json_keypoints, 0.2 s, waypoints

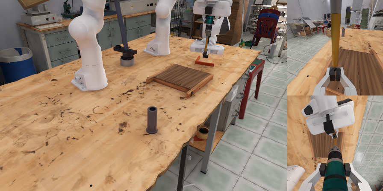R 505 129 331, 1 0 -100, 100 0 1, 35. L 504 136 147, 26 -96 -9, -97 -26 0, 2. Camera 935 -1072 560, -51 70 -50, 80 59 0
{"right": {"points": [504.5, 128.5, 450.6, 477.7, 128.5, 330.4, 533.2, 128.6, 330.8]}, "left": {"points": [473.1, 251.8, 158.2, 493.5, 133.6, 146.9, 514.6, 139.3, 146.8]}}

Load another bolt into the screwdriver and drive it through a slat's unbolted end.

{"right": {"points": [504.9, 128.3, 448.1, 495.1, 128.1, 328.1, 515.4, 128.1, 328.1]}, "left": {"points": [472.2, 251.1, 161.7, 492.3, 132.8, 150.8, 514.4, 138.8, 150.8]}}
